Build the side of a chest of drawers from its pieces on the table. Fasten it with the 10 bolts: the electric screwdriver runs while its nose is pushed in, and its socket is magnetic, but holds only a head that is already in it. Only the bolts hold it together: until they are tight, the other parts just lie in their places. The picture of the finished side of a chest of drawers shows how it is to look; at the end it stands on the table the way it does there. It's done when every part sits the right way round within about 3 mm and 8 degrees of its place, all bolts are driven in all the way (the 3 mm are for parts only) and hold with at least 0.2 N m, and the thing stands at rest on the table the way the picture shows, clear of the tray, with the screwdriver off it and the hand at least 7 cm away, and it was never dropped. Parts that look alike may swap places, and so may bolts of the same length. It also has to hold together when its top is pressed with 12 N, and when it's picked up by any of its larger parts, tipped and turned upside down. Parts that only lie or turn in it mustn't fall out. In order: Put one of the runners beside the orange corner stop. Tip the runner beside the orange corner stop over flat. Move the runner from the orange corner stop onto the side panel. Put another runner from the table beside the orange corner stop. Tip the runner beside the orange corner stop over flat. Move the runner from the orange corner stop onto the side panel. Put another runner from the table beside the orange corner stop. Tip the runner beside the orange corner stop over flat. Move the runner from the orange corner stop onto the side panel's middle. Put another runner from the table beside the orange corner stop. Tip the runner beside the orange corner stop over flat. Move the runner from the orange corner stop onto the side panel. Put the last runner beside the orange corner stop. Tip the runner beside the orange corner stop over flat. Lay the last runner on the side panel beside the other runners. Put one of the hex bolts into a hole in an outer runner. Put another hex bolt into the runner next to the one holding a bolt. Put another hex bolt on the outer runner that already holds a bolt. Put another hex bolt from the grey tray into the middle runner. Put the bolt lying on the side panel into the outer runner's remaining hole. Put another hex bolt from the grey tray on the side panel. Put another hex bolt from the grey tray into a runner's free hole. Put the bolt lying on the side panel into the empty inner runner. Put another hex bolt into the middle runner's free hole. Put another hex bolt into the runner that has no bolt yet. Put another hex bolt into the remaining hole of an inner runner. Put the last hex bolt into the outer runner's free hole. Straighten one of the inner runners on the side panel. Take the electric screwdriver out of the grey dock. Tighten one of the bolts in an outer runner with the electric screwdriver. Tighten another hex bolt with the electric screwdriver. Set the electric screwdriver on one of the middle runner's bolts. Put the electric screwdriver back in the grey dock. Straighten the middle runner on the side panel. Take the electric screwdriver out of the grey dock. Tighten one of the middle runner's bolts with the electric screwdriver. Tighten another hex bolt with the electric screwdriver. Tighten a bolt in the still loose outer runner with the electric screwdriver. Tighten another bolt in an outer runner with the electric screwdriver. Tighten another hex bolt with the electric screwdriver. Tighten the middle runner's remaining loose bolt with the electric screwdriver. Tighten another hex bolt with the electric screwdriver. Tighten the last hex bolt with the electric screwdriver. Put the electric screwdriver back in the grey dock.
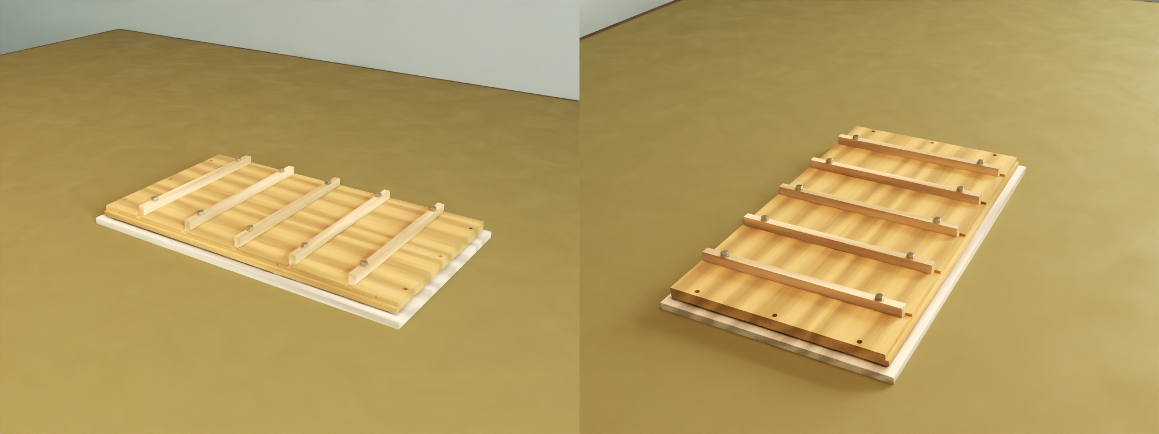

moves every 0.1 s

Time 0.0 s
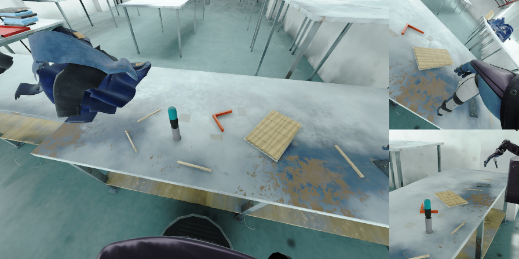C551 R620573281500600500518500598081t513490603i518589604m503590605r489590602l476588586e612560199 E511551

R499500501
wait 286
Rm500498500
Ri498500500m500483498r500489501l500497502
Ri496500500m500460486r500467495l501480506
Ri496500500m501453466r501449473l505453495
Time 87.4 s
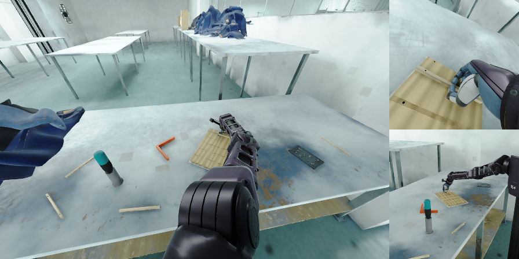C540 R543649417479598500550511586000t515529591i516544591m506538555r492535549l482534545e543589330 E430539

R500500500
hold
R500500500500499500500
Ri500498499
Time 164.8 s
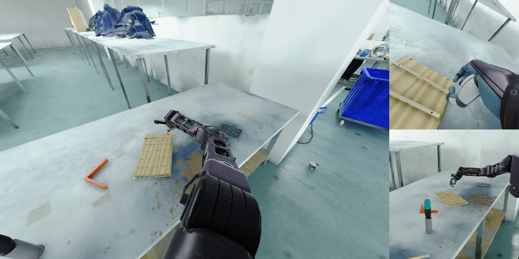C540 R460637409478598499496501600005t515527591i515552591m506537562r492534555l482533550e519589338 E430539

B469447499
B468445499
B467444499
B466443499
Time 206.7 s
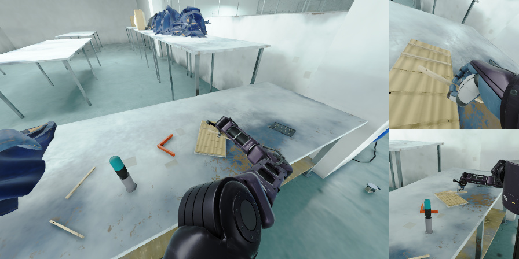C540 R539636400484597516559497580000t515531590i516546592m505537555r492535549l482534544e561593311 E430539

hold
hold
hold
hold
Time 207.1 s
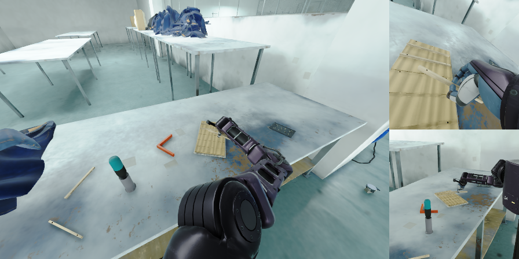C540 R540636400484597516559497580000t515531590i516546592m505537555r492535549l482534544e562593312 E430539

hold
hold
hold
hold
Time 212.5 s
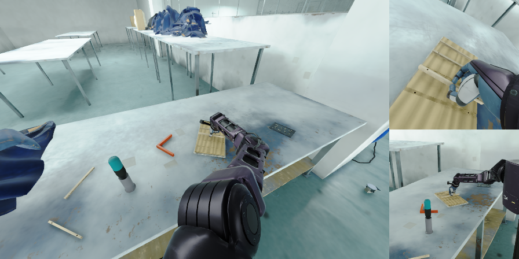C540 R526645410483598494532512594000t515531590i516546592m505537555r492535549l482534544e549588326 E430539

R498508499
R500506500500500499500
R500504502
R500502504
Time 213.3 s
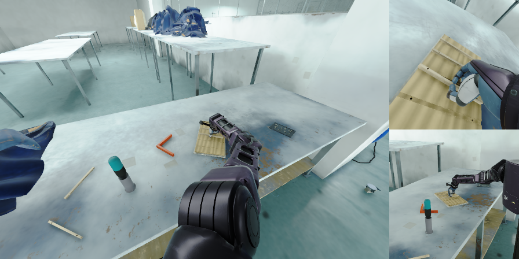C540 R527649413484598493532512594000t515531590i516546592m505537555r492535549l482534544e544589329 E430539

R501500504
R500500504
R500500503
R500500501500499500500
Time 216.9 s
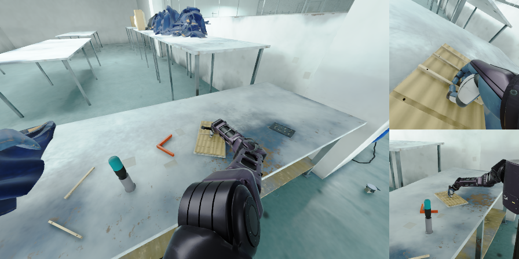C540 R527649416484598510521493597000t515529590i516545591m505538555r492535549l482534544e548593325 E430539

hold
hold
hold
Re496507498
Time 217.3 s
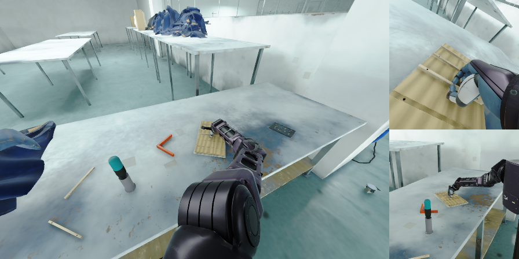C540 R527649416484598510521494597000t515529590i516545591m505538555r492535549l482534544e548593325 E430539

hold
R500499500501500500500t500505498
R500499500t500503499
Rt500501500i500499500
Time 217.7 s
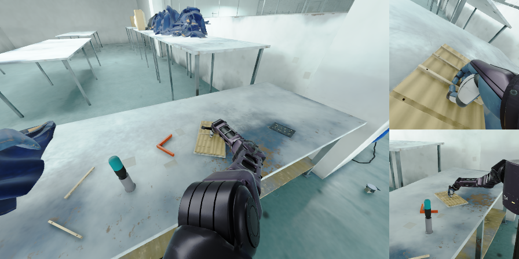C540 R527649416484598511521493597000t515529590i516545591m505538555r492535549l482534544e547595324 E430539

Rt500498500i500502500
Rt500496500i499504500
R499500499
Rt500499500i499505500m500500501r500500501l500500501
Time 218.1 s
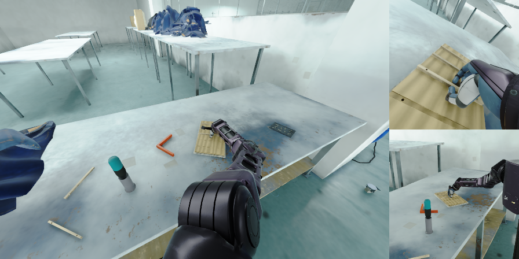C540 R527649416484598511521493597005t515526590i515549592m505538555r492535549l482534545e547595324 E430539

hold
Rt500501500i500502500m500499502r500499502l500499501
R499498499m500499504r500499503l500499503
R500495499m500499504r500499504l500499503
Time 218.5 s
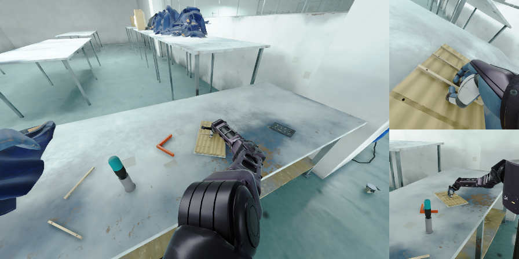C540 R527649416484598511521493597005t515527590i515552592m505537558r492534551l482533546e547595324 E430539

R500490499499500500500m500500504l500500503
R499485499499500501500r500500502
R498480500498500502500r500500502
R499477499497500503500m500500501l500500501
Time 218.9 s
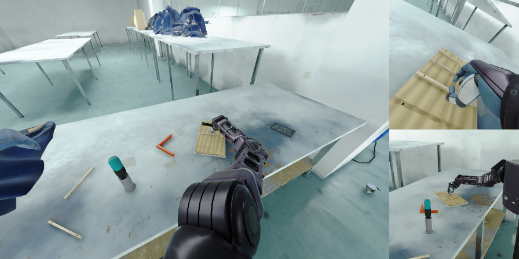C540 R527644416483598509521495598005t515527590i515552592m505537561r492534555l482533549e549593324 E430539

R499477499497500504500
R499481499497500503500
R499487499498500502500
R499493499
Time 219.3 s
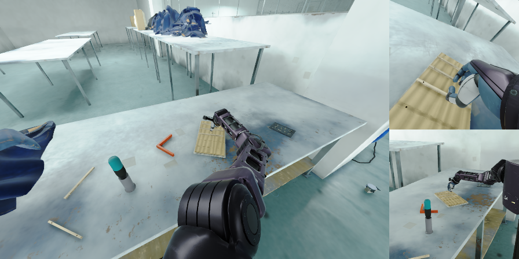C540 R527636416478597505522500598005t515527590i515552592m505536562r492534556l482533550e550589325 E430539

hold
hold
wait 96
R499498499
R499494499e499492501
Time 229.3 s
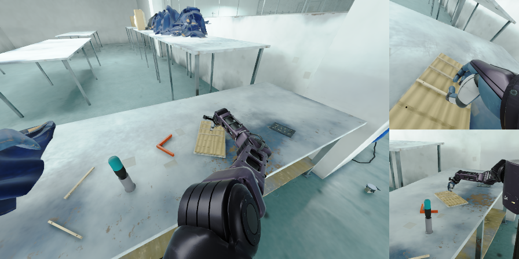C540 R527635416478597505522500598005t515527590i515552592m505536562r492534556l482533550e550589325 E430539

R499486499e499484501
R499478499e499477501
R499473499e498473501
R499469499e498469501
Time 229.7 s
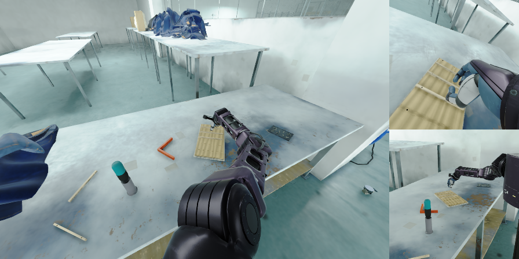C540 R527635416478597505522500598005t515527590i515552592m505536562r492534556l482533550e550590325 E430539

R500467499e498466501
R499466499e497466500
R499469498e495468500
R499474498e494471499
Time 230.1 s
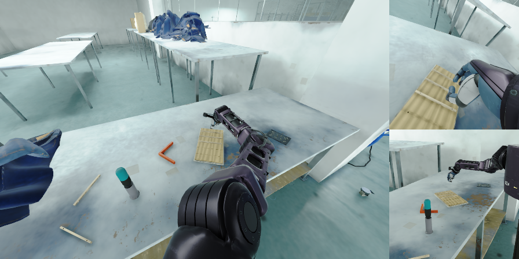C540 R527632416478598505522500598005t515527590i515552592m505536562r492534556l482533550e552587325 E430539

R499481498e493477499
R499488499e492485499
hold
hold
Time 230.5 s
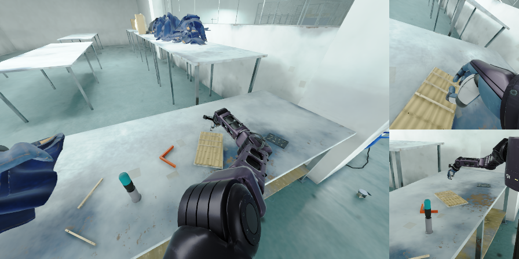C540 R527635416478597505522500598005t515527590i515552592m505536562r492534556l482533550e551588325 E430539

hold
R499498499
hold
hold
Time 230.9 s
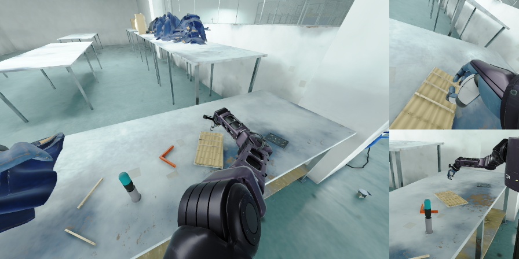C540 R527635416478597505521500598005t515527590i515552592m505536562r492534556l482533550e551588325 E430539

B502502501
B510508505
B521518512
B531527518
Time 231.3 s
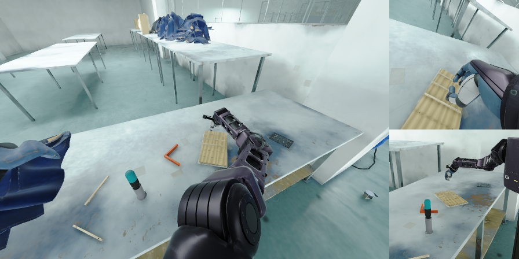C540 R526635416478597505521500598005t515527590i515552592m505536562r492534556l482533550e551588325 E429539

B538534522
B542538524
B542538524
B540535522
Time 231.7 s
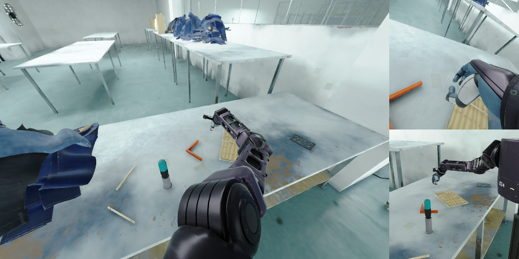C540 R527635416478598505522500598005t515527590i515552592m505536562r492534556l482533550e555588326 E430539

B534529519
B524522514
B513512507
B507505504
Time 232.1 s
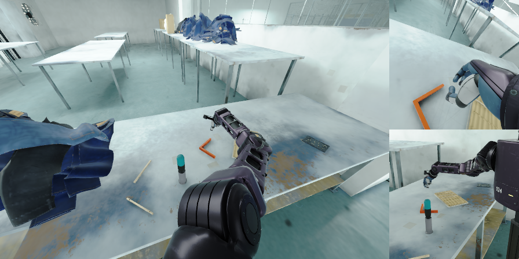C540 R528635416479598505522500598005t515527590i515552592m505536562r492534556l482533550e553588326 E430539

B511507506
B523515512
B535524517
B543530522
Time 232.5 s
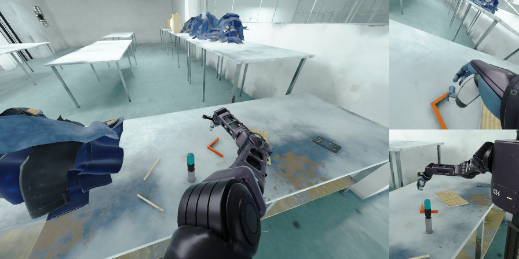C540 R526635416478597505521500598005t515527590i515552592m505536562r492534556l482533550e548588324 E429539

B546533524
B547533524
B543529522
B535524518
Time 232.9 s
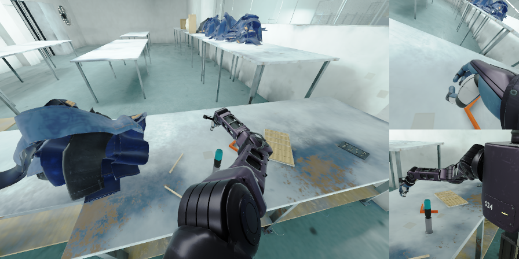C540 R528635416479598505522500598005t515527590i515552592m505536562r492534556l482533550e555588325 E430539

B524517513
B513509507
hold
hold
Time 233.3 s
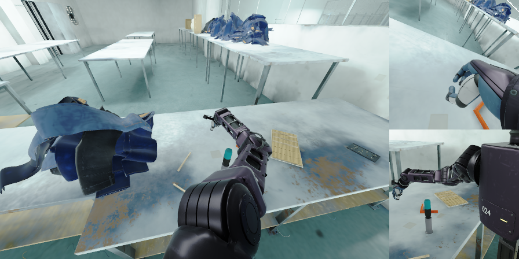C540 R528635416478598505522500598005t515527590i515552592m505536562r492534556l482533550e552588325 E430539

hold
hold
hold
hold
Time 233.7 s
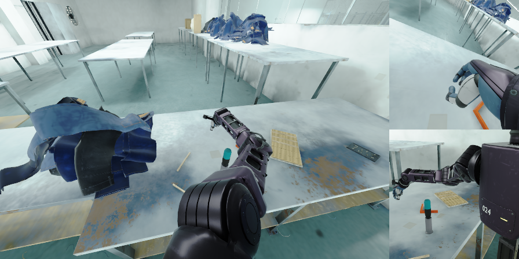C540 R527635416478597505521500598005t515527590i515552592m505536562r492534556l482533550e551588325 E430539

hold
hold
hold
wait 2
R498500498500499500500t499498500i499503500
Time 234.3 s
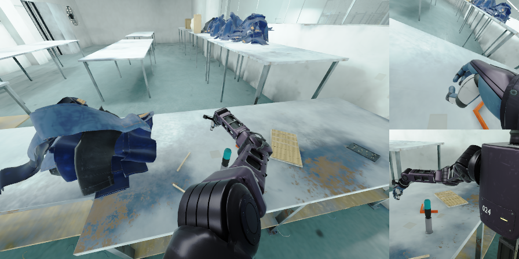C540 R527635416478597505521500598005t515527590i515552592m505536562r492534556l482533550e551588325 E430539

R494503495500496500500
R489507491500492500500
R484510488500488500500
R481511486500485500500
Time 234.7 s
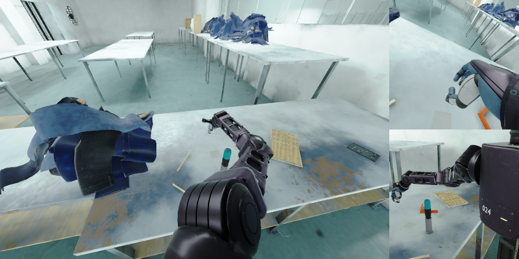C540 R522638412478597502508500600008t514525590i514555592m505536562r492534556l482533550e551590324 E430539

R479512484500483500500
R477513483500481500500
R476512483500481500500
R475512483500481500500
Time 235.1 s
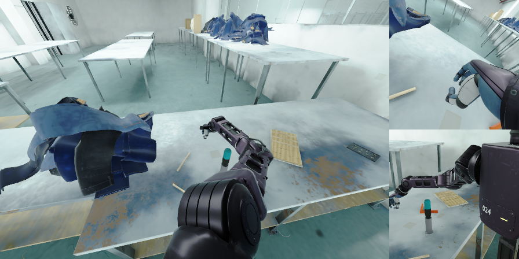C540 R514643407478598497485500599008t514525590i514555592m505536562r492534556l482533550e552592322 E430539

R475513482500481500500
R476514482500481500500
R477515482500481500500
R477515483499481500500
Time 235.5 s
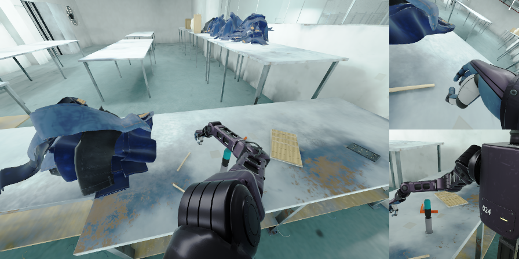C540 R504649399480598491458500591008t514525590i514555592m505536562r492534556l482533550e550595321 E430539

R478515483499481501500
R478514484500481501500
R478513485500481500500
R477513484500481500500
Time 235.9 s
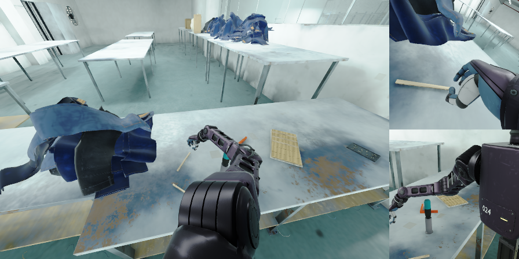C540 R495656393483597486435500576008t514525590i514555592m505536562r492534556l482533550e545599322 E430539

R476513483500481500500
R476514482500482500500
R478515484500484500500
R482517487500487500500
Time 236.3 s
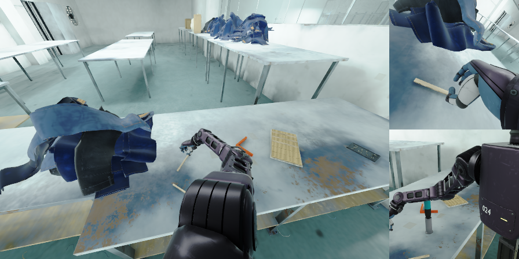C540 R485663385488598482416500555008t514525590i514555592m505536562r492534556l482533550e538603323 E430539

R487518490500490500500
R492517492500493500500
R496516495
R499515497
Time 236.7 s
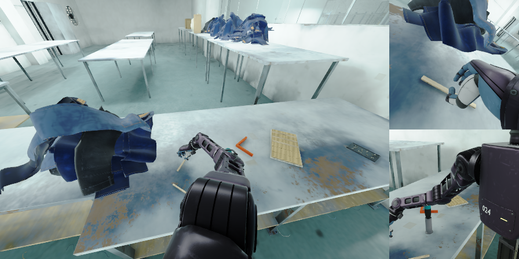C540 R482670383489597480412500548008t514525590i514555592m505536562r492534556l482533550e532606323 E430539

R499513498
R499510498
hold
R500501499
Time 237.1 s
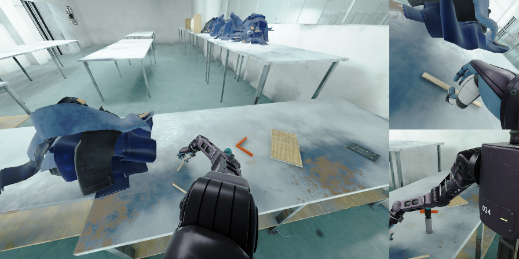C540 R482674382489597480412500548008t514525590i514555592m505536562r492534556l482533550e529608323 E430539

hold
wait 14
R499500500
R499502502
R499505505500501500500
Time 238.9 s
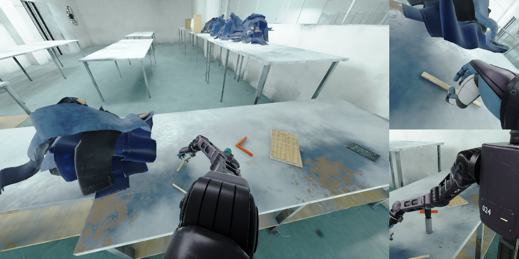C540 R482674383489597480412500548008t514525590i514555592m505536562r492534556l482533550e528607324 E430539

R500508506
R501509505
R501508502
R500507500
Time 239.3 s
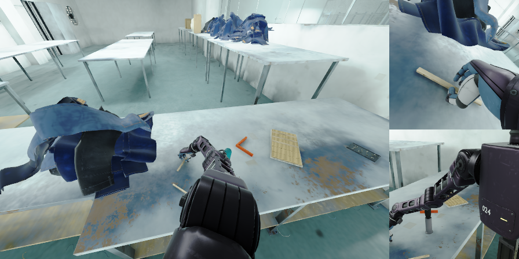C540 R483678385489597480413500549008t514525590i514555592m505536562r492534556l482533550e520607326 E430539

R500505498
R500503498
hold
hold
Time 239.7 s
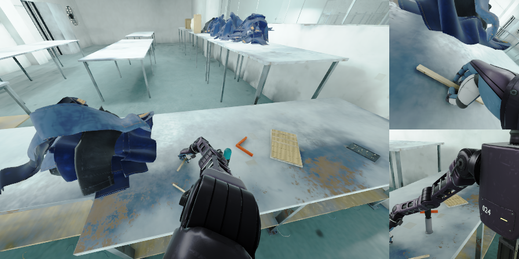C540 R483680386489597480413500549008t514525590i515555592m505536562r492534556l482533550e517606327 E430539

hold
hold
Rt500499501
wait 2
Rt500504500i501495500
hold
Ri501495500
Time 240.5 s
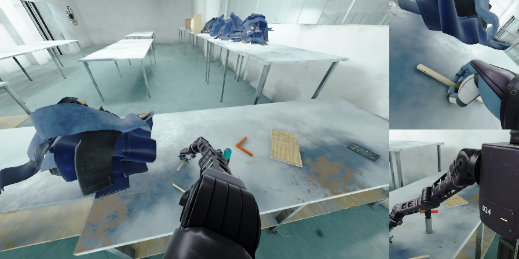C540 R483680386489597481413500549003t515528590i515550592m505536562r492534556l482533550e517606327 E430539

R499500498t500502500i500495500
Ri500495500
Rt500499499i500498499
Rt501505497i502494496m500500498r500500498l501500499
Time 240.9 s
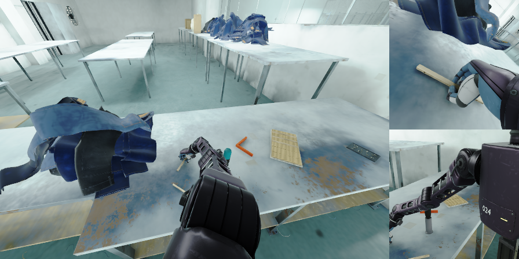C540 R483680386489597481413500549001t515528590i515548592m505536562r492534556l482533550e517606327 E430539

Rt501511494i502489493m500500497l501500498
Rt501513493i502488492r500500497
Rt501514493i501487492m500500497l500500498
Rt502514493r500500498l500500498
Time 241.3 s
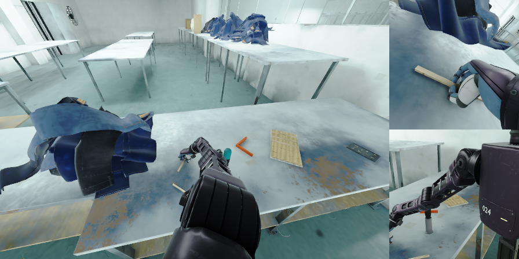C540 R483680386489597481413500549000t514529589i516547591m505537558r492534552l482533547e517606327 E430539

R500500498i502486492m500500497r500500498l500500498
Rr500500498l500500498
Ri503486491m500500497r500500498
Rr500500498l500501498
Rm500500498r500501498
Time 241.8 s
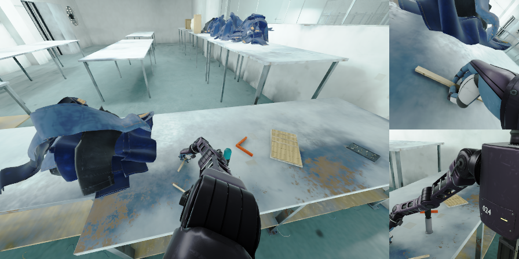C540 R483680386489597481413500549000t513529590i515547592m505537554r492533549l482534544e517606327 E430539

Rm500501498
Rr500501499l500501499
R500499499r500501499e498503498
R500497499
R500492498
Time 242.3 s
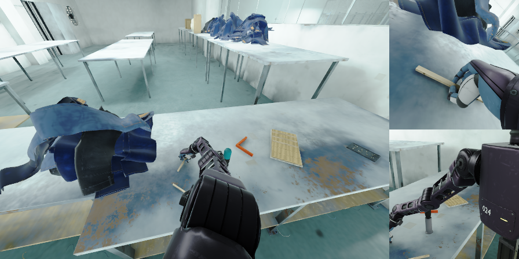C540 R483680386489597480413500549001t514529590i515547592m505538553r492535548l482535543e517607326 E430539

R500487498r499501499
R500483498
R499478499
R499475498
